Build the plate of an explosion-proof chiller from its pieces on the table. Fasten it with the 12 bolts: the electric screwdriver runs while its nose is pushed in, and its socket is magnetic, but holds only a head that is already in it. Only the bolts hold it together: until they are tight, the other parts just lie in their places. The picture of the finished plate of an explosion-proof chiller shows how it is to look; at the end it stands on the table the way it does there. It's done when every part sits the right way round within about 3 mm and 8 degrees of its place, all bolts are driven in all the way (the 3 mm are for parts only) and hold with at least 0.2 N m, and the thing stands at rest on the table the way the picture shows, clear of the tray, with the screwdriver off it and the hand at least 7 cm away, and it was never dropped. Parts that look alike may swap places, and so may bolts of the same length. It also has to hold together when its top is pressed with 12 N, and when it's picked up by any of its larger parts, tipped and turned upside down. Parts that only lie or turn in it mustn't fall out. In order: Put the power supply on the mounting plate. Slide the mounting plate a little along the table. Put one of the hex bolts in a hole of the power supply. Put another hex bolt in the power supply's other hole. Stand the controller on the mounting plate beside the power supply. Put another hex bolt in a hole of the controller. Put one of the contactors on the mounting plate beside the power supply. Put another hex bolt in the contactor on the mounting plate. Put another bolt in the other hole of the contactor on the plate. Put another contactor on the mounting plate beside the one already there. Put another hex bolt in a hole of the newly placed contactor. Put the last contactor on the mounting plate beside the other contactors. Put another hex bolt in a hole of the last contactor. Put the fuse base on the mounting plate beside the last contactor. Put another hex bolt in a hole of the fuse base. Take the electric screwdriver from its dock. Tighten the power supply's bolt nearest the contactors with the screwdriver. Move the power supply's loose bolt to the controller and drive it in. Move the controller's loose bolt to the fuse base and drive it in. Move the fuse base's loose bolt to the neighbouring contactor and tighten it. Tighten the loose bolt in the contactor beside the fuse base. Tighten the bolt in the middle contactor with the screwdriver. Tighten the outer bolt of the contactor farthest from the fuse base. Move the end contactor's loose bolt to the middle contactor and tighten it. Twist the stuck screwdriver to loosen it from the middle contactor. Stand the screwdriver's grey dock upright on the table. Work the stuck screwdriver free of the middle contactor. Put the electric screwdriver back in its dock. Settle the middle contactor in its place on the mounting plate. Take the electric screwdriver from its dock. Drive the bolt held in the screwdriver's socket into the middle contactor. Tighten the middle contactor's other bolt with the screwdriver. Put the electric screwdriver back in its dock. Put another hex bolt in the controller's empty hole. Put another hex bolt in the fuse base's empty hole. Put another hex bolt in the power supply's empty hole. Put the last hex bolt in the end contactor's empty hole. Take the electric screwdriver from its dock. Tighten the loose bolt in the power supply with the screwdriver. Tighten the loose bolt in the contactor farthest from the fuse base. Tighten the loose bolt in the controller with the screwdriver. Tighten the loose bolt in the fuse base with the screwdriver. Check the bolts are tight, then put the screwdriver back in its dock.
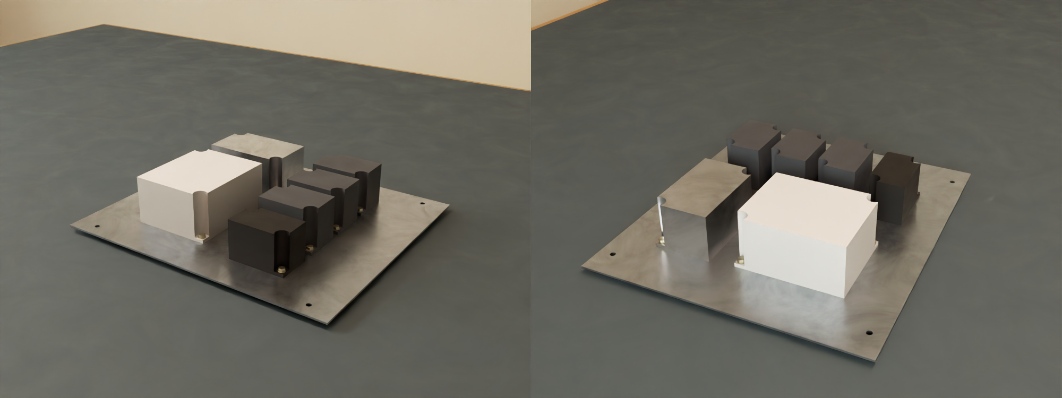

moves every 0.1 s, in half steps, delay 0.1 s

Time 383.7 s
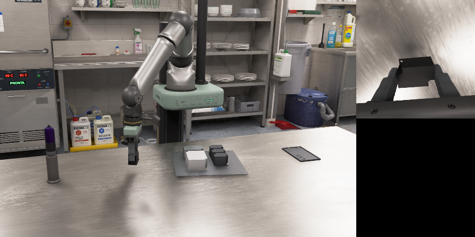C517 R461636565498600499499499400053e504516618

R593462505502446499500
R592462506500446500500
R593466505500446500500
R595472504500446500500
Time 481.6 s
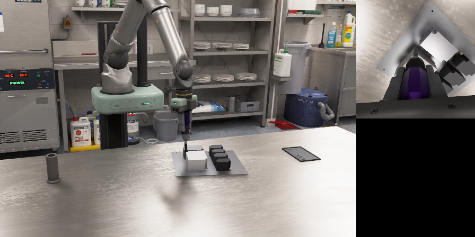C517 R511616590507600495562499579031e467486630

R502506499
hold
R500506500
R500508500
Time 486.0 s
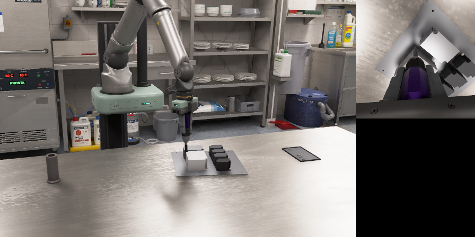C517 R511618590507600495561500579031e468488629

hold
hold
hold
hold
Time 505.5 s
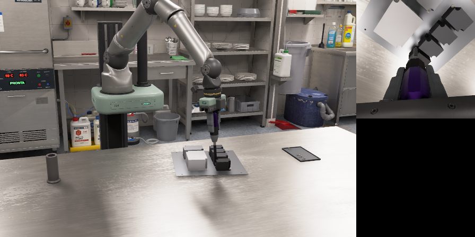C517 R538613577510599492562500579031e478497625

R500508500
R500506500
hold
R500504500
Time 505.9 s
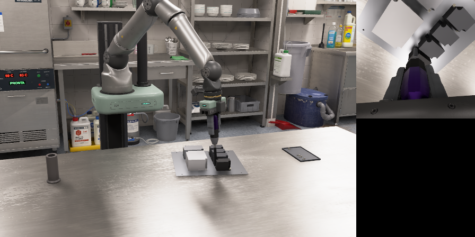C517 R538615577510599492562500579031e478498624

hold
hold
R500504500
hold
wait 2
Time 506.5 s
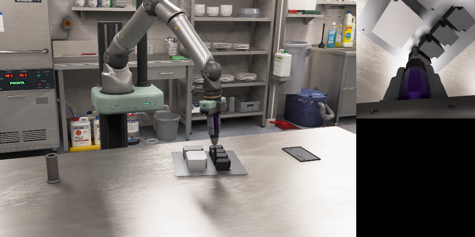C517 R538615577510599492562500579031e478498624

hold
R501502502
R501500502
R503498500
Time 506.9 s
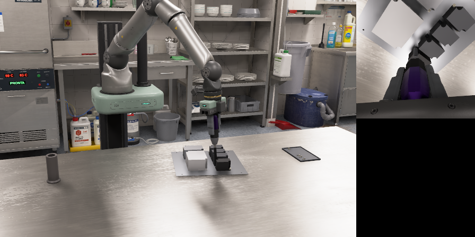C517 R538615577510599492562500579031e479498624

hold
R500500500
R500502500
R500502500
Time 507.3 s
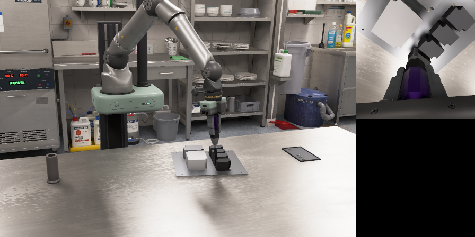C517 R538615577510599492562500579031e479498624

R500500500
R500500500
hold
hold
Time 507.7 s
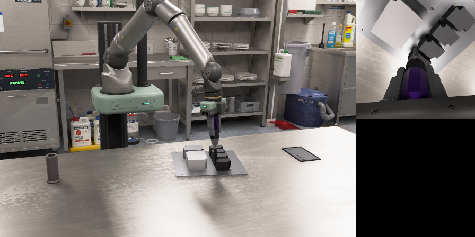C517 R538616577510599492562500579031e479499624

hold
hold
hold
hold
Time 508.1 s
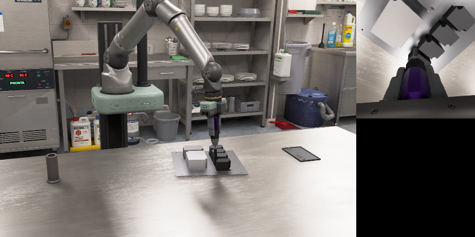C517 R538616577510599492562500579031e479499624

hold
R502498499501500502500
R503500497503500503500
R503502497503500503500
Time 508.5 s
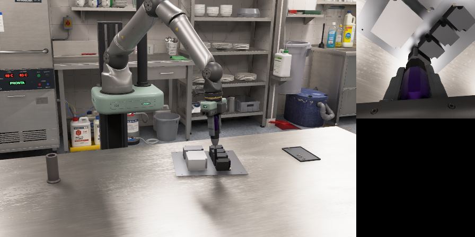C517 R539616577509599493562500579031e479499624

R503502497503500503500
R503502497503500503500
R503504497503500503500
R502506499
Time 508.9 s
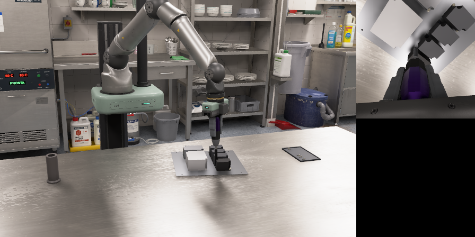C517 R540616576507600496562499579031e480502622

R500508500
R500508500
hold
R500508500
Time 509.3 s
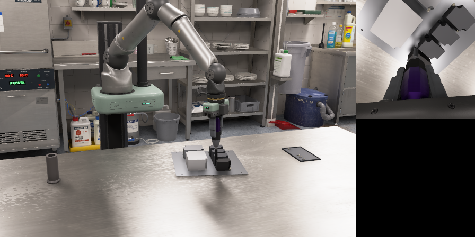C517 R540617576507600496562499579031e481502622

hold
R500508497
hold
R499508498
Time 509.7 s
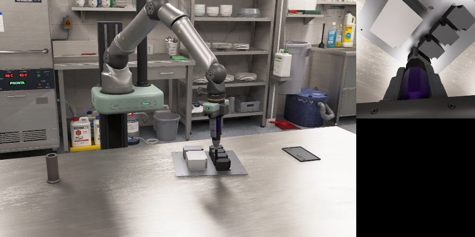C517 R540617576507600496562499579031e481502622

hold
hold
hold
R500508500
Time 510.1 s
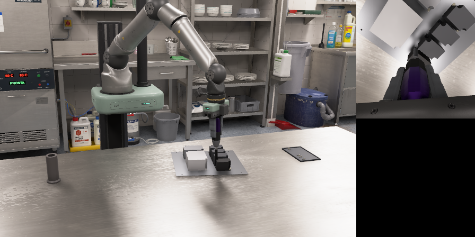C517 R540617576507600496562499579031e481502622

hold
hold
R499508498
hold
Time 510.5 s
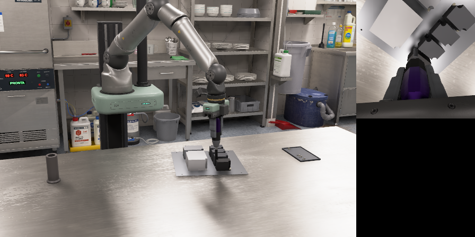C517 R540617576507600496562499579031e481502622

hold
R500508500
hold
R500510500
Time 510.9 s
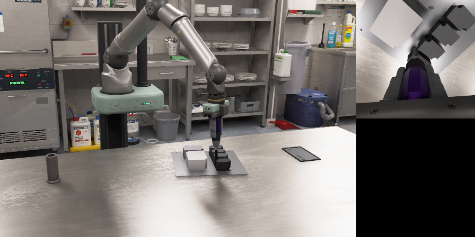C517 R540617576507600496562499579031e481502622

R499510498
hold
hold
R500508500
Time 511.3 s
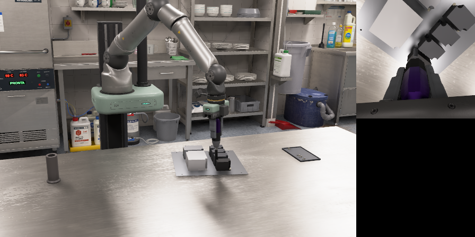C517 R540618576507600496562499579031e481503622

hold
hold
hold
hold
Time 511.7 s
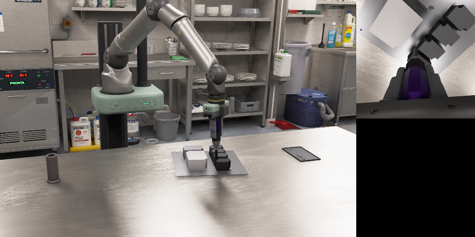C517 R540618576506600496562499579031e481503622

hold
hold
R499508498
hold
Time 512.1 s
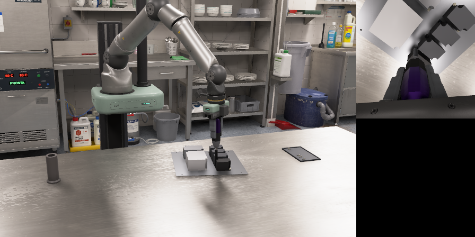C517 R540618576507600496562499579031e481503622

hold
hold
R499508498
hold
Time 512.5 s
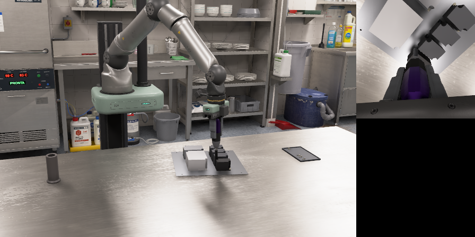C517 R540618576507600496562499579031e481503622

hold
hold
hold
hold
hold
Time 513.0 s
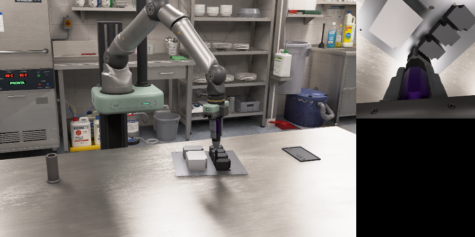C517 R540618576507600496562499579031e481503622

hold
hold
hold
hold
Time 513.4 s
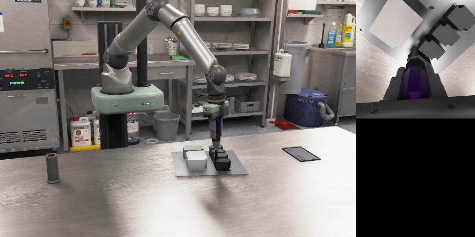C517 R540618576507600496562499579031e481503622

hold
hold
hold
hold
R497504500
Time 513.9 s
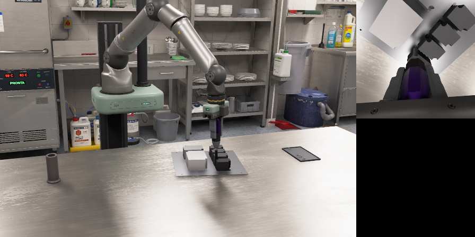C517 R540618576507600496562499579031e481503622

R497496500
R497482503
R497466503
R495444504
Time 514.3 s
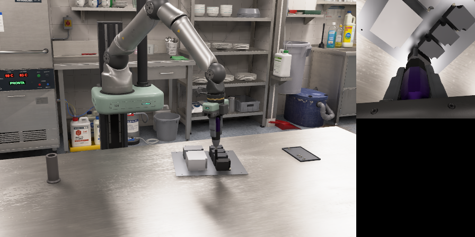C517 R539616576507600496562499579031e480502622

R500440503501500502500
R512452492504500505500
R530464483505500506500
R551480470506500508500
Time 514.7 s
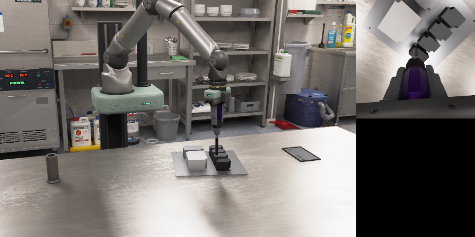C517 R541604575504600497562500579031e478497625

R567490462508500509500
R570498456509500511500
R564500461508500509500
R546500474504500505500
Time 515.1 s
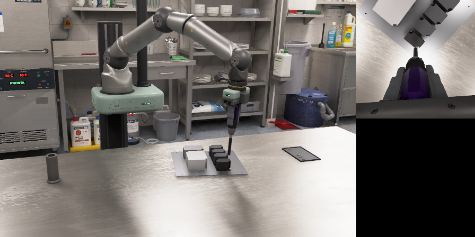C517 R555602567496600504562499578031e488514619

R528500484501500502500
R512496492
R503498497500500500500
hold
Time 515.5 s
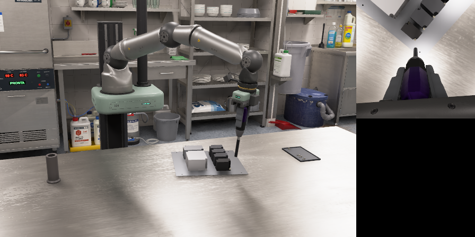C517 R560603564494600506562499578031e494528617

hold
hold
hold
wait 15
R498500501
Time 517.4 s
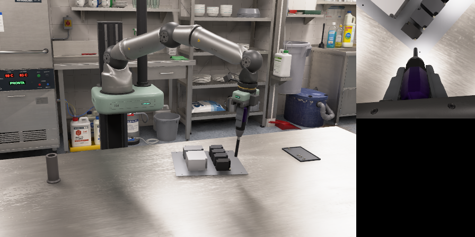C517 R560603564494600506562499578031e494528617

R497508505
R489518509
R485528513
R482534513
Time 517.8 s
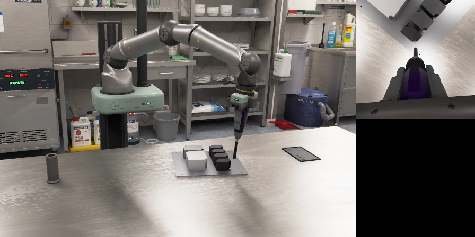C517 R559606565494600506562499578031e494526617

R486540509
R491536505
R495526504
R498514501500498500500
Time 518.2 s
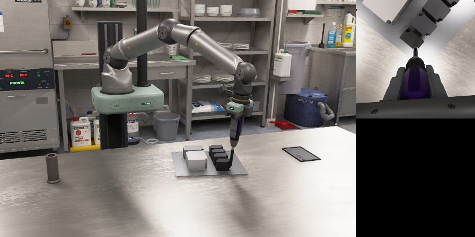C517 R556614567494600506562499578031e493525617

R500508500500496500500
R502504499500492500500
R502502499502486499500
R503502497502478499500
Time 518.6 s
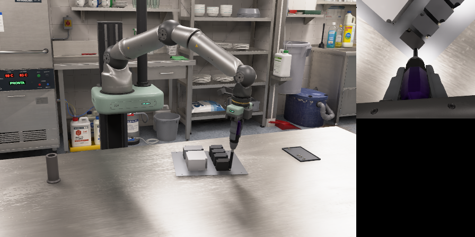C517 R556616567494600506557498582031e493526616

R502500496503468497500
R505498496502454496500
R502500496503434495500
R502500496504418492500
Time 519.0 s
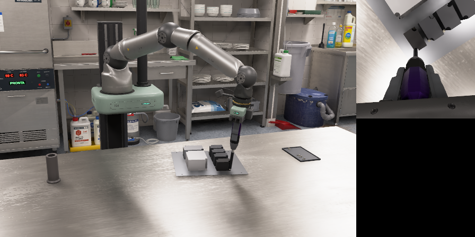C517 R556616567493599508531495595031e493528615

R502500496505410490500
R502498496505408490500
R502498496505408490500
R500498497505408490500
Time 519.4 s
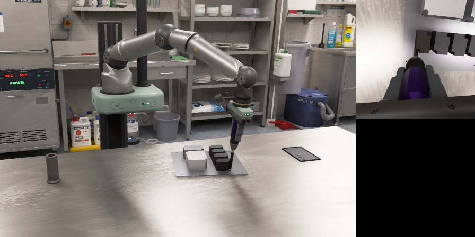C517 R554616568493599510463488592031e490530612

R500498497504412492500
R500498500504418492500
R498498501504424492500
R498498501504428492500
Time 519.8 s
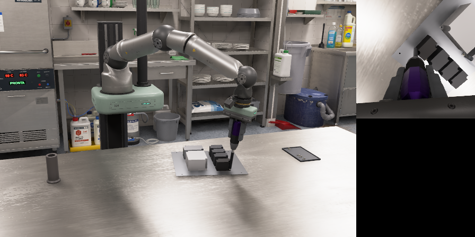C517 R553616568492599510414488549031e488530610

R500498503503434495500
R500500503503442495500
R498500501502460496500
R498498501502478499500
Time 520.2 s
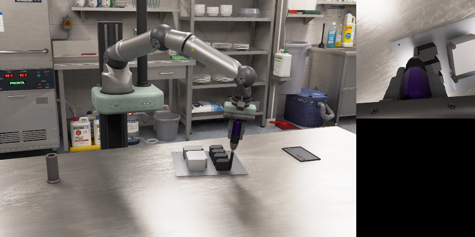C517 R552616568492599509400491504031e486530608

R500498500500490500500
hold
hold
hold
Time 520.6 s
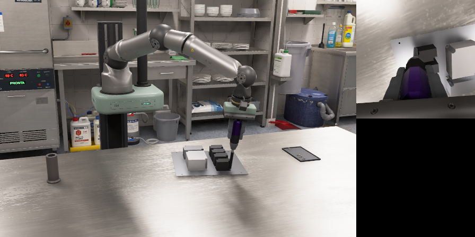C517 R552616567492599509400492497031e486530608

hold
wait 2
R500496500
R500492500500502500500
R500488500500508500500
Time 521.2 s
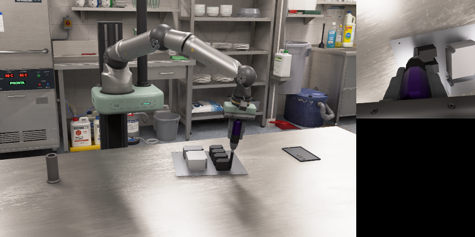C517 R552616567491599509400492497031e485529608

R502482499497528503500
R503480500495552504500
R504480502494572505500
R503480497494584505500
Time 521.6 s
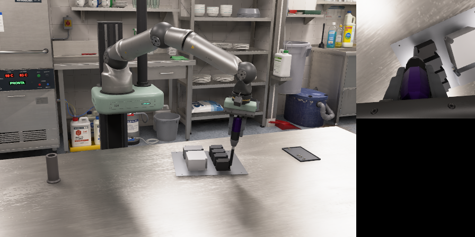C517 R552612568492599509404490527031e486528609

R503480497492590506500
R503480497494592508500
R506480498494592508500
R506482495492592506500
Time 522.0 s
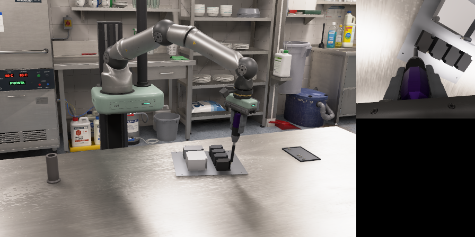C517 R555608568494599509444489582031e488525612

R508482494492592506500
R508480491492592506500
R509482492492590506500
R508482494492588506500
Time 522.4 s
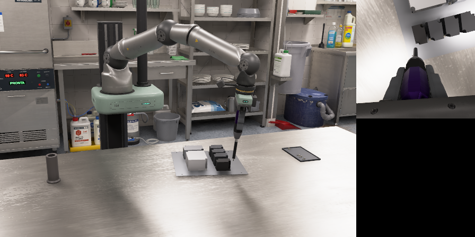C517 R558605566495600507512494599031e491526615

R508484494494576505500
R506488495495554504500
R504492499497532503500
R501496502498514501500
